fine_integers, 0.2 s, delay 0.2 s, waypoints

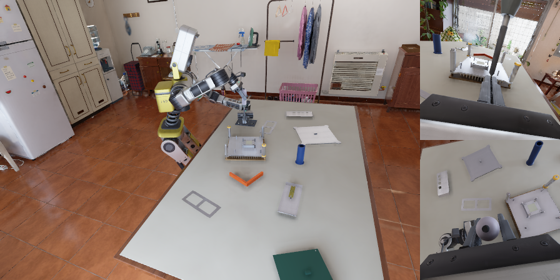R 462 -57 269, 55 -16 -82, -26 -96 1, 35. L 453 -46 85, -18 -98 -6, -98 18 0, 2. Base. Camera 296 -1560 873, -6 85 -52, 100 1 -9
46198,-5662,26887,28932,-3866,9075,3456,45306,-4609,8474,11136,-13343,10503,200,0,0,0

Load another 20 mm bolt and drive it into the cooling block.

45998,-5664,26087,28930,-3881,9044,1451,45269,-4624,8467,11155,-13312,10470,383,0,4,-2
